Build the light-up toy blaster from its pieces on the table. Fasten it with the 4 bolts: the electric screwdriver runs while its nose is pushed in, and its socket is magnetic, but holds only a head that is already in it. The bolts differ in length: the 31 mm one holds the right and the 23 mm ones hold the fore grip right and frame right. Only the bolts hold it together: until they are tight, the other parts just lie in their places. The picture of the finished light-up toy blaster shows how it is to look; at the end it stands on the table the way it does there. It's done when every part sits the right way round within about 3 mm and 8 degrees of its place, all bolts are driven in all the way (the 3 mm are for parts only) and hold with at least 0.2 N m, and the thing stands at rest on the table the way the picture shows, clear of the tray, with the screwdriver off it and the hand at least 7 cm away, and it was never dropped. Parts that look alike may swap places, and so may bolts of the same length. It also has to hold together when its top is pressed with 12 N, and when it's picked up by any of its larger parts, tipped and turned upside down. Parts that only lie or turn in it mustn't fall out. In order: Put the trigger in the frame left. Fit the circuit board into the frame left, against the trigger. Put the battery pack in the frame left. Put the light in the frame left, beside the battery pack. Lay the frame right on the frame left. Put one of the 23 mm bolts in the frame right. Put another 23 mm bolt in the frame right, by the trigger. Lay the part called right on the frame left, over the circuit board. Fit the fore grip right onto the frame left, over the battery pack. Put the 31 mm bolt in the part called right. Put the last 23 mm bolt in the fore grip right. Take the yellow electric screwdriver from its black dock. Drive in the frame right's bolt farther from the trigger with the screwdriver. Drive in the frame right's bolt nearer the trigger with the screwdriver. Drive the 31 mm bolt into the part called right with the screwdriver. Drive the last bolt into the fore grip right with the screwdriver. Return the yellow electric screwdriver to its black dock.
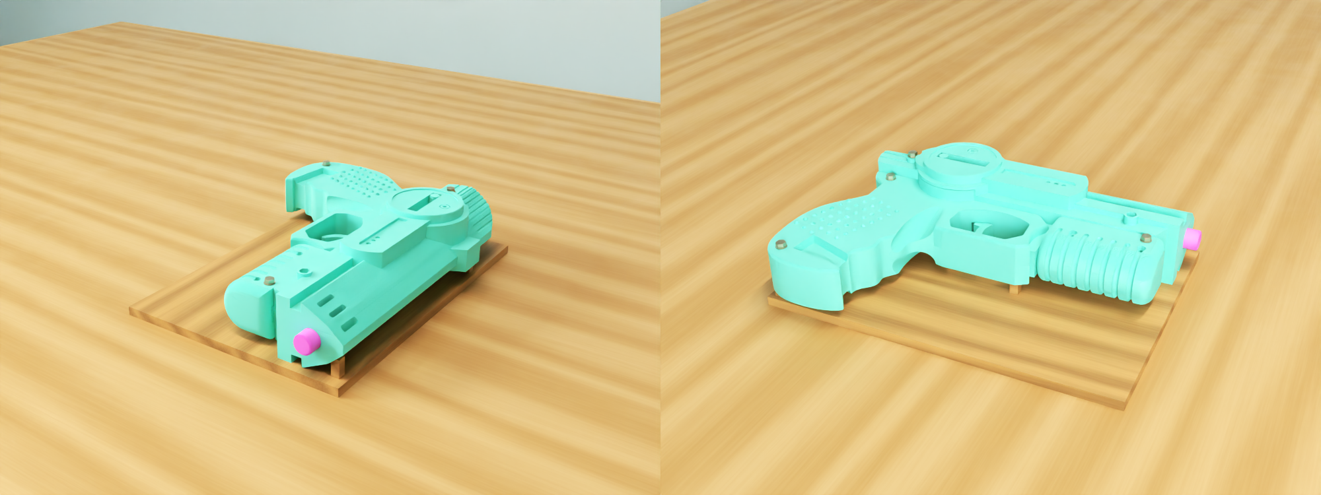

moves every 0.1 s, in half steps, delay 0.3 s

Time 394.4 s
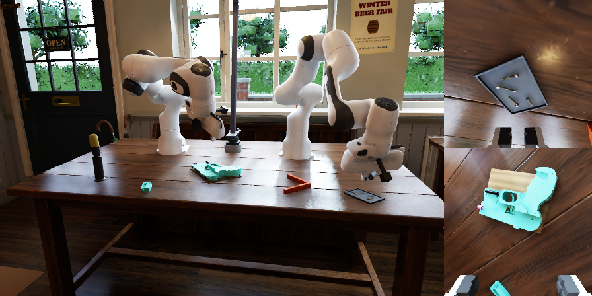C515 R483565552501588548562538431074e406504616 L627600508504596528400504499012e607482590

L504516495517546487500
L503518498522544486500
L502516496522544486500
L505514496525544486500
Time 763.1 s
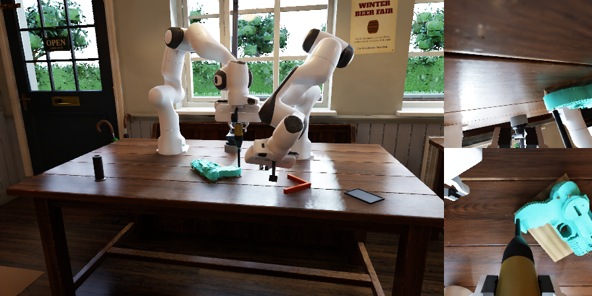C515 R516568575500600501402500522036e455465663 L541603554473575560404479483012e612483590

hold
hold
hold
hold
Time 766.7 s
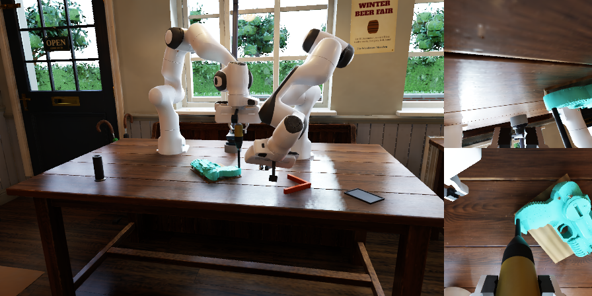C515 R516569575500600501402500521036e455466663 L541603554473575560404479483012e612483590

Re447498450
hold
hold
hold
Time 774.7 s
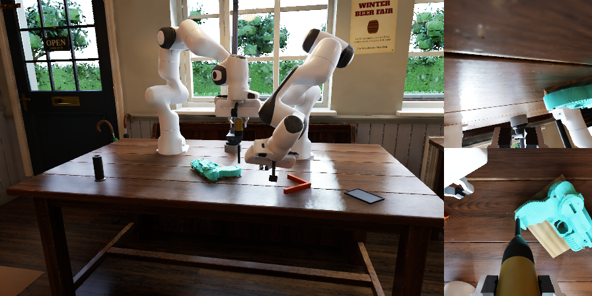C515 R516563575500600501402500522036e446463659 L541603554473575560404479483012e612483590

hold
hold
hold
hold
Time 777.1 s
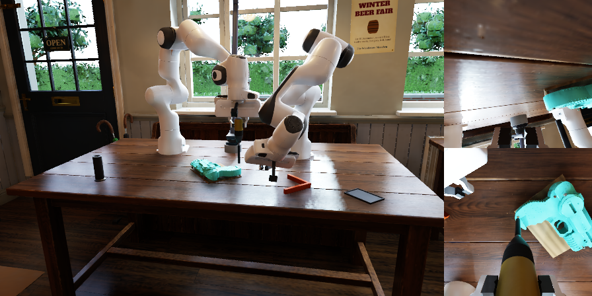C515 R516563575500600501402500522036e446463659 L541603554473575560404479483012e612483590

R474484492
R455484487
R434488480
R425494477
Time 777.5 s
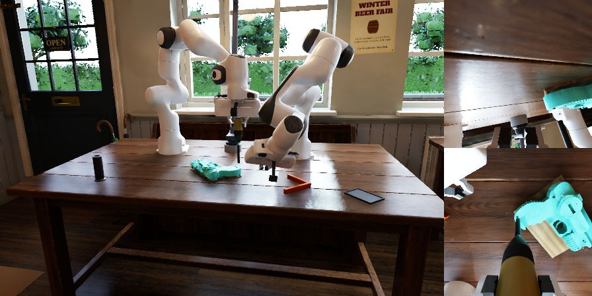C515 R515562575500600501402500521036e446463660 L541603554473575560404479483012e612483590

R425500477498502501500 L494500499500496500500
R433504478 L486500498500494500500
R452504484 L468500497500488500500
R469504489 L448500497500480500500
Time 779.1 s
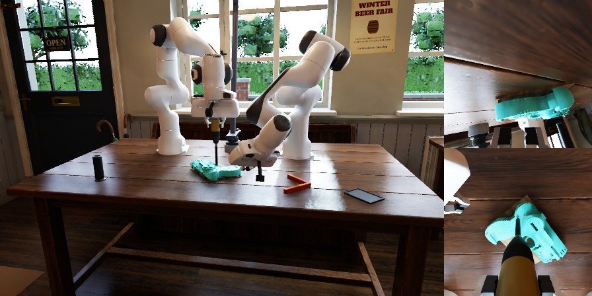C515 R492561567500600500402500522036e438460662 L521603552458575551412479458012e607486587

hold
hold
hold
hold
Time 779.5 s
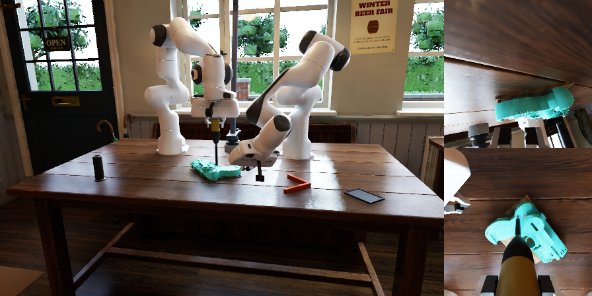C515 R492561567500600500402500522036e438460662 L521603552458575551412479458012e607486587

hold
hold
hold
hold
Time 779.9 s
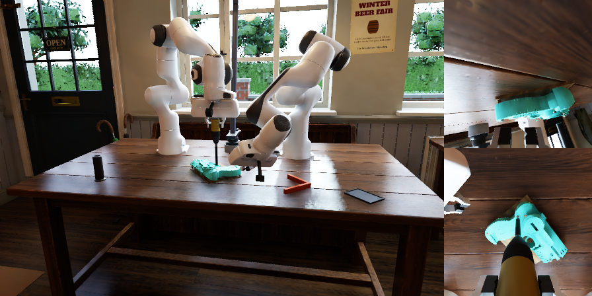C515 R492561567500600500402500522036e438460662 L521603552458575551412479458012e607486587

hold
hold
hold
hold
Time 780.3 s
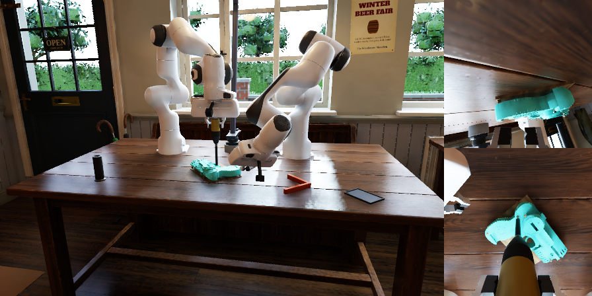C515 R492561567500600500402500522036e438460662 L521603552458575551412479458012e607486587

hold
hold
hold
hold
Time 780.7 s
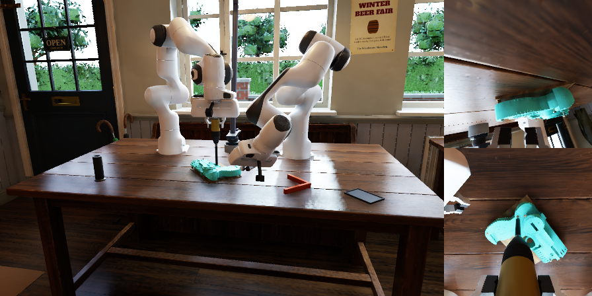C515 R492561567500600500402500522036e438460662 L521603552458575551412479458012e607486587

hold
hold
hold
hold
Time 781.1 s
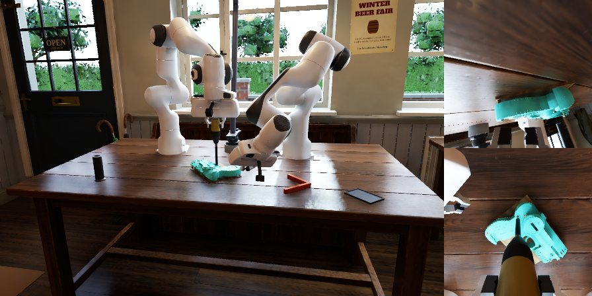C515 R492561567500600500402500522036e438460662 L521603552458575551412479458012e607486587

hold
R500500500
R500504500
R500508500
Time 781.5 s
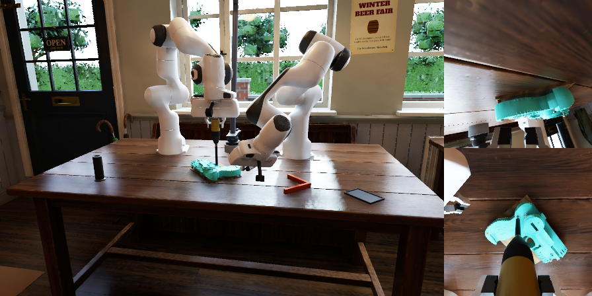C515 R492561567500600500402500522036e438460662 L521603552458575551412479458012e607486587

R500512497
R500512497
R499510498
R500504500
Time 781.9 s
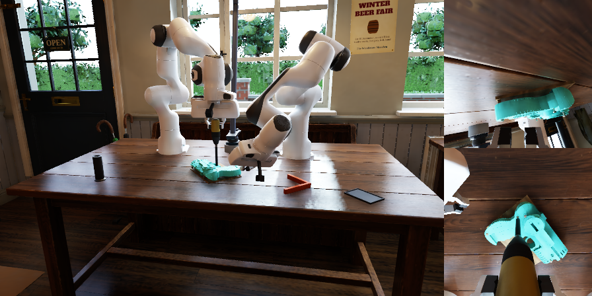C515 R492562567500600500402500522036e438460661 L521603552458575551412479458012e607486587

hold
hold
hold
hold
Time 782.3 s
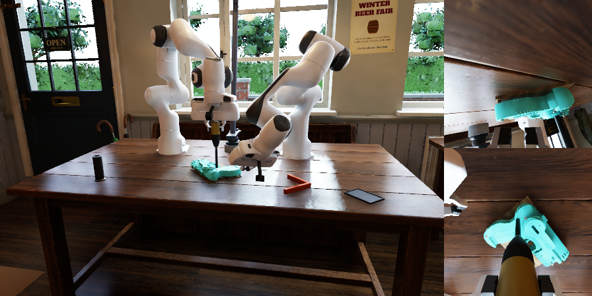C515 R492565567500600500402500522036e439461660 L521603552458575551412479458012e607486587

hold
hold
hold
R500500500
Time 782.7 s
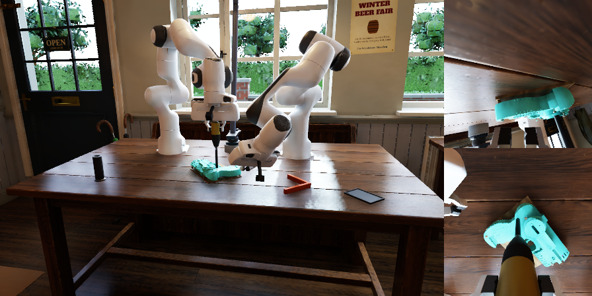C515 R492565567500600500402500522036e439461660 L521603552458575551412479458012e607486587

hold
R500502500
R500502500
R500504500
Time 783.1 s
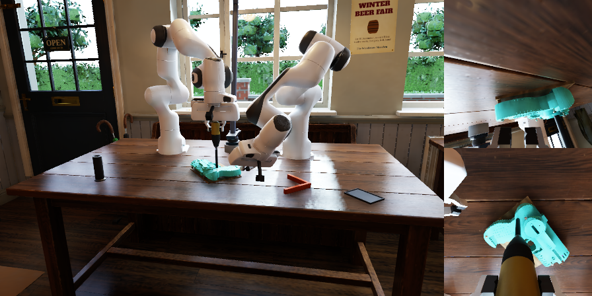C515 R492565567500600500402500522036e439461660 L521603552458575551412479458012e607486587

R500506500
R500506500
R498508501
hold
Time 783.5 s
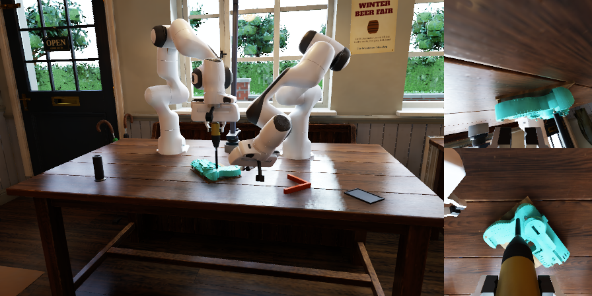C515 R492566567500600500402500522036e439461660 L521603552458575551412479458012e607486587

R498508501
R501508502
hold
hold
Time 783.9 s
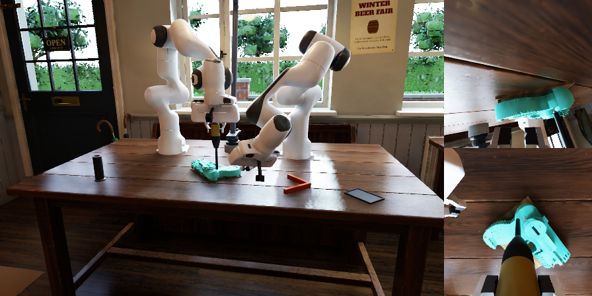C515 R492566567500600500402500522036e439461660 L521603552458575551412479458012e607486587

hold
hold
hold
hold
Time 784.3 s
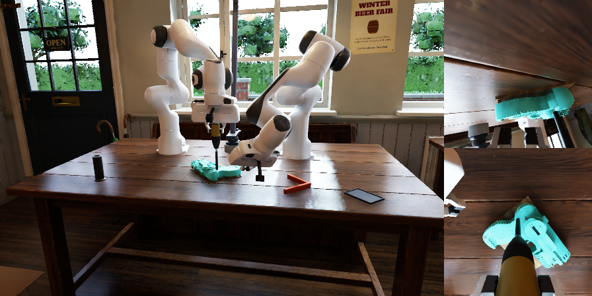C515 R492567567500600500402500522036e440461659 L521603552458575551412479458012e607486587

hold
hold
hold
hold
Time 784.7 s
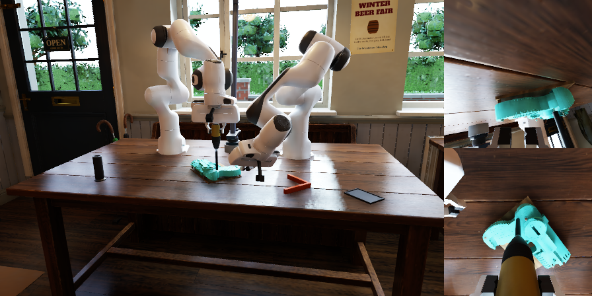C515 R492567567500600500402500522036e440461659 L521603552458575551412479458012e607486587

hold
hold
hold
hold
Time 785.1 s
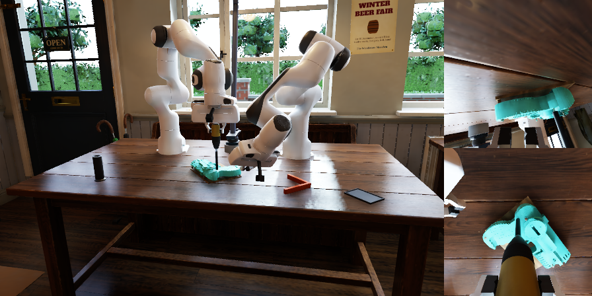C515 R492567567500600500402500522036e440461659 L521603552458575551412479458012e607486587

hold
hold
hold
hold
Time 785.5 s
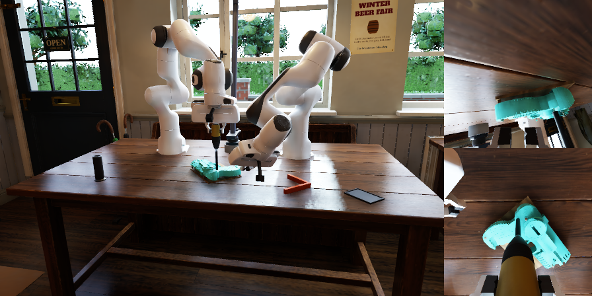C515 R492567567500600500402500522036e440461659 L521603552458575551412479458012e607486587

hold
hold
hold
hold
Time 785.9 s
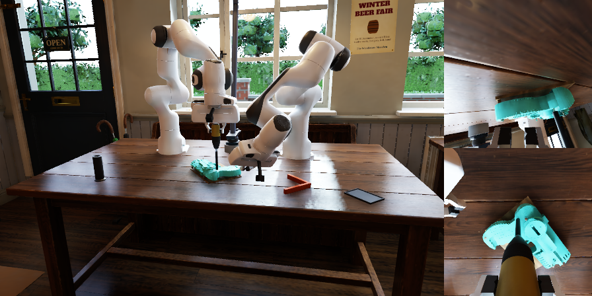C515 R492567567500600500402500522036e440461659 L521603552458575551412479458012e607486587

hold
hold
hold
hold
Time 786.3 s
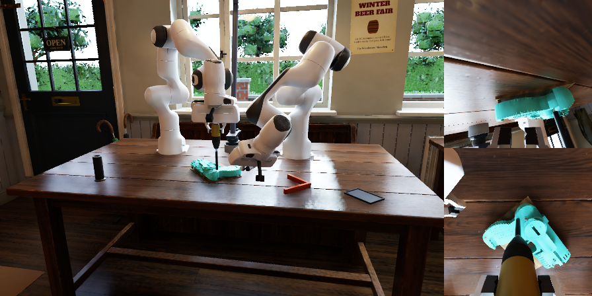C515 R492567567500600500402500522036e440461659 L521603552458575551412479458012e607486587

hold
hold
hold
hold
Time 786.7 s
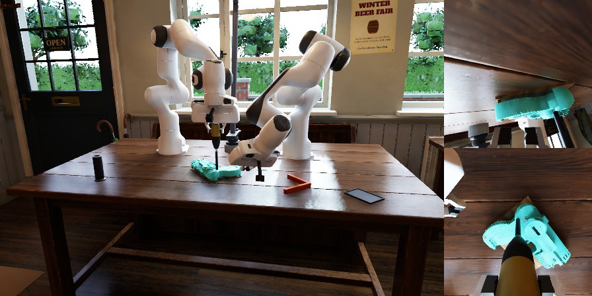C515 R492567567500600500402500522036e440461659 L521603552458575551412479458012e607486587

hold
hold
hold
R498506501
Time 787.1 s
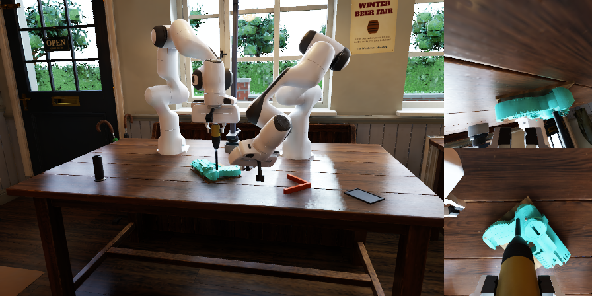C515 R492567567500600500402500522036e440461659 L521603552458575551412479458012e607486587

R498510501
R500510500
R500510500
R500510500
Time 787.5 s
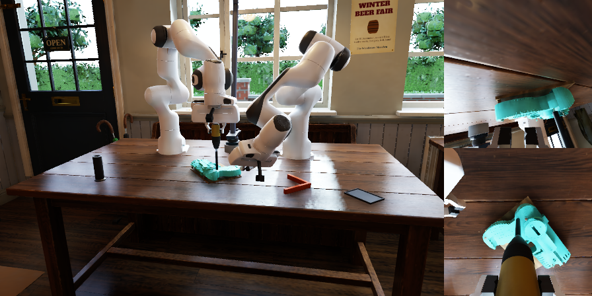C515 R492567567500600500402500522036e440461659 L521603552458575551412479458012e607486587

hold
R498510501
hold
R498510501
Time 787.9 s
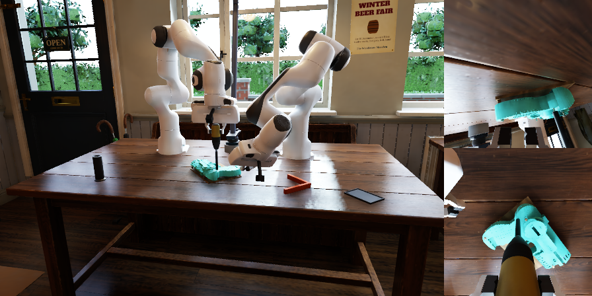C515 R492567567500600501402500522036e440462659 L521603552458575551412479458012e607486587

hold
R500512503
hold
hold
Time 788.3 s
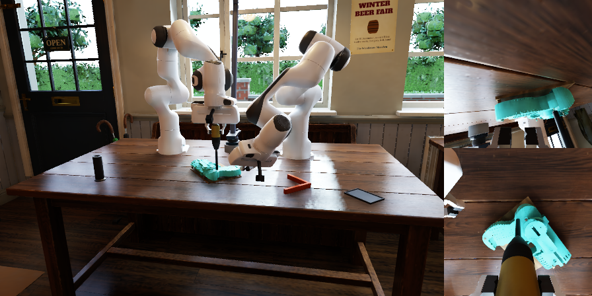C515 R492567567500600501402500522036e440462659 L521603552458575551412479458012e607486587

R500512500
hold
R498512501
hold
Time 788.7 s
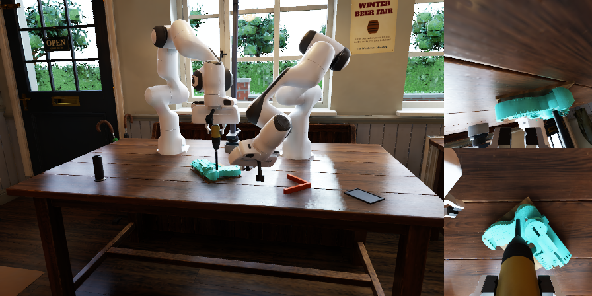C515 R492568567500600500402500522036e440462659 L521603552458575551412479458012e607486587

hold
hold
hold
R498512501
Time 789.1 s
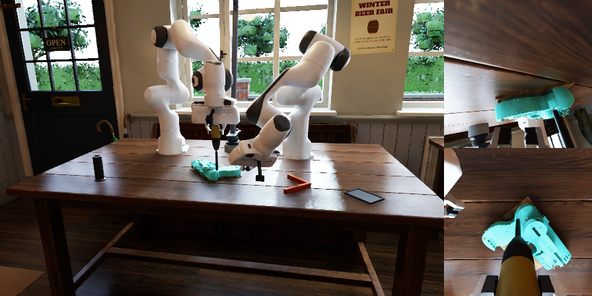C515 R492568567500600501402500522036e440462659 L521603552458575551412479458012e607486587

hold
hold
R500512503
R500514503
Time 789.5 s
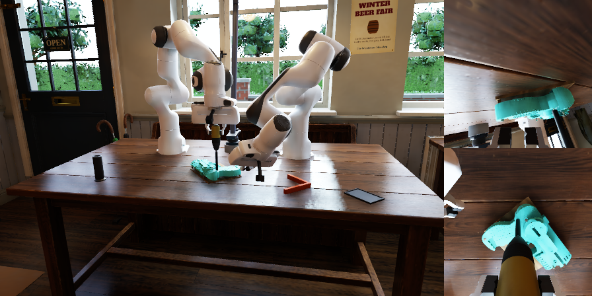C515 R492568567500600501402500522036e440462659 L521603552458575551412479458012e607486587

hold
R498512501
hold
R498512501
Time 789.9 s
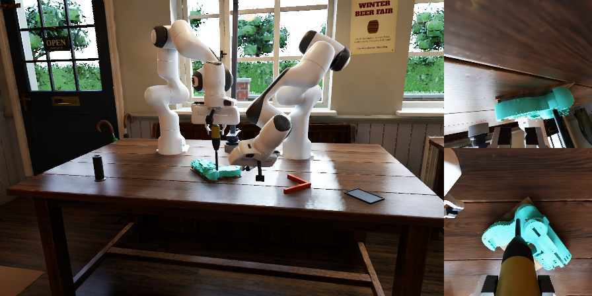C515 R492568567500600500402500522036e440462659 L521603552458575551412479458012e607486587

hold
R498514501
hold
hold
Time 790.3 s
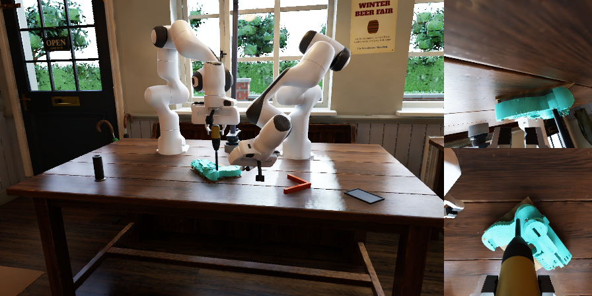C515 R492568567500600501402500522036e440462659 L521603552458575551412479458012e607486587

R500512503
hold
hold
R498512501
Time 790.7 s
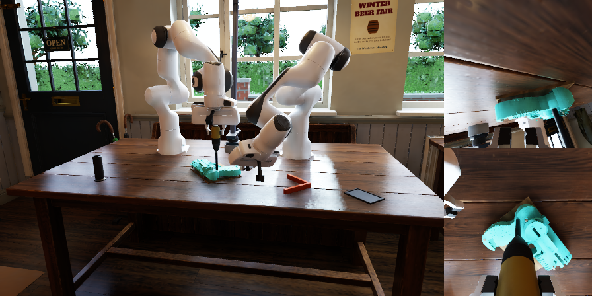C515 R492569567500600501402500522036e440462658 L521603552458575551412479458012e607486587

R498514501
hold
hold
hold
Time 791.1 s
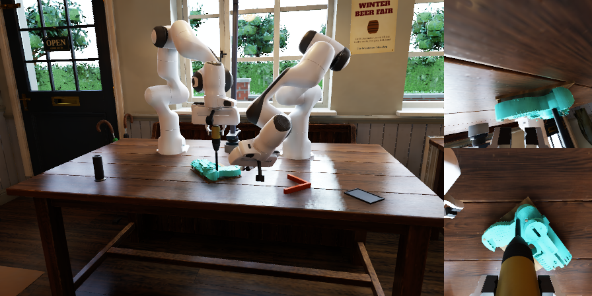C515 R492569567500600500402500522036e440462659 L521603552458575551412479458012e607486587

hold
hold
hold
hold
